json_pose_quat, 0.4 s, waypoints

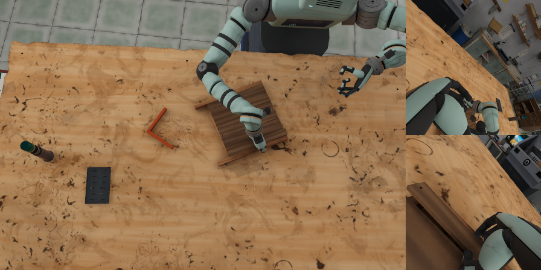R 653 -178 34, -16 -1 -99, 89 43 -15, 12, tips 14 22 91, 15 55 91, 6 38 53. L 506 38 359, 0 -100 0, -87 0 50, 25, tips 13 -13 91, 13 -65 92, 5 -36 62. Base. Camera 1000 -395 1466, -25 -1 -97, -5 100 1
{"right": {"position": [0.653, -0.178, 0.034], "rotation": [0.066, -0.532, -0.843, 0.045], "gripper": 0.012, "thumb": [0.014, 0.022, 0.091], "index": [0.015, 0.055, 0.091], "middle": [0.006, 0.038, 0.053]}, "left": {"position": [0.506, 0.038, 0.359], "rotation": [0.612, 0.611, -0.356, 0.353], "gripper": 0.025, "thumb": [0.013, -0.013, 0.091], "index": [0.013, -0.065, 0.092], "middle": [0.005, -0.036, 0.062]}, "base": [0.000, 0.000, 0.000]}

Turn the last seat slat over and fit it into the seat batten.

{"right": {"position": [0.654, -0.178, 0.031], "rotation": [0.040, -0.531, -0.847, 0.007], "gripper": 0.000, "thumb": [0.015, 0.032, 0.087], "index": [0.017, 0.043, 0.085], "middle": [0.006, 0.037, 0.053]}, "left": {"middle": [0.005, -0.037, 0.062]}}
